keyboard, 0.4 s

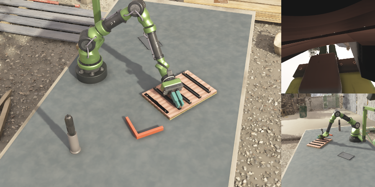R 165 1157 1233, 35 38 -86, 93 0 38, 10. Camera 1203, -1 66 75, 100 2 0

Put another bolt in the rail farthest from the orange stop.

> a2 r19 w4 e1
